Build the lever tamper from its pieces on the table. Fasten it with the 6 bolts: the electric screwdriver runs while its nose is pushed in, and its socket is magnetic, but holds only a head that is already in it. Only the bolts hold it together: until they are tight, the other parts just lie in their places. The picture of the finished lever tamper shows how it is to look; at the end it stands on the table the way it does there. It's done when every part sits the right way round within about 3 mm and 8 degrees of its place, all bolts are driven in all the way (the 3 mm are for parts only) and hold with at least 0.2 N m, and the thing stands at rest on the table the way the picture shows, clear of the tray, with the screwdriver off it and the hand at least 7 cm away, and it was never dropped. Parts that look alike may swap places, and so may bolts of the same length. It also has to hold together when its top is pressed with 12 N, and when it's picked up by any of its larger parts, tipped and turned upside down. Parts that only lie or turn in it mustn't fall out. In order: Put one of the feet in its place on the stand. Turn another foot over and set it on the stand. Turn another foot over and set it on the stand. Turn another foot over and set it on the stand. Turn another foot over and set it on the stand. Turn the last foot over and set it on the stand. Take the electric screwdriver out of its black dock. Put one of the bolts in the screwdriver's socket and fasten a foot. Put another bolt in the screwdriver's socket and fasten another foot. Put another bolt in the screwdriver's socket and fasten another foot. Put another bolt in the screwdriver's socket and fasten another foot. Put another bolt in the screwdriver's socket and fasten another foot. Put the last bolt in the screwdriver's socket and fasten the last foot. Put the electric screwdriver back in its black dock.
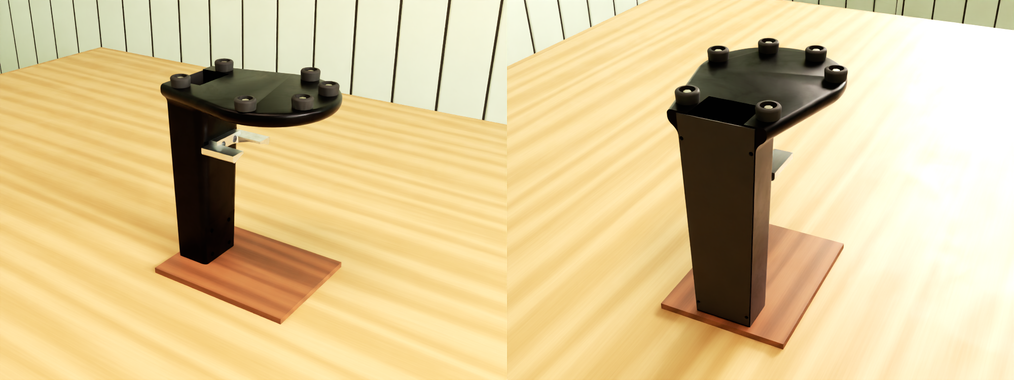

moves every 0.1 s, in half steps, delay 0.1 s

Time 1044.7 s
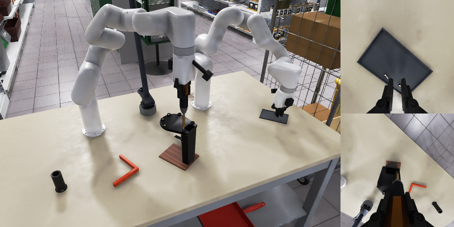C533 R508617468500600500449500414030e430583533 L644701554497599512598500522016e579580605

R502508499 L472504505558516509500e542528439
R500504500 L475506507558514507500
R500502500 L481510505545510504500
R500502500 L489514505528506503500
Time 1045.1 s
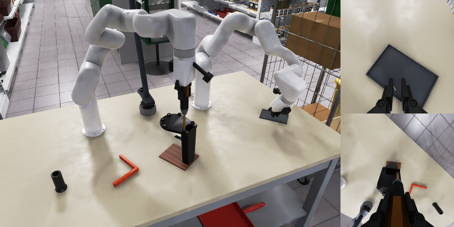C533 R508619468500600500449500414030e430583534 L639702555494587550599500512016e588586594

L499514502513502501500
L499512498
R500504500 L500508500
L501504502
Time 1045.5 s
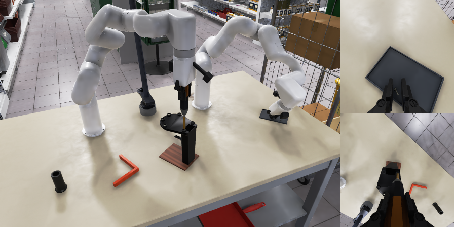C533 R508619468501600500449501414030e430583534 L638705556494582557599500510016e592590589

hold
L500502500500502500492
L500502500500500500492
L498502501500500500492
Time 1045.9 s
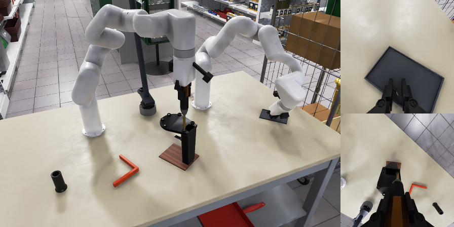C533 R508619468501600500449500414030e430583534 L638705556495582557600500510016e592590589

hold
L500502500500500500496
L502496499
hold
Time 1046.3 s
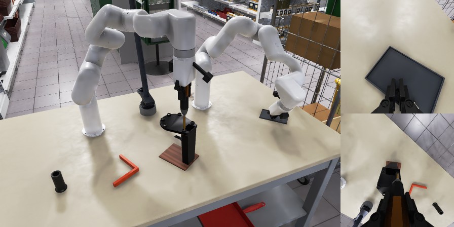C533 R508619468501600500449500414030e430583534 L638705556494582557600500510007e592590589

L500502500
hold
hold
hold
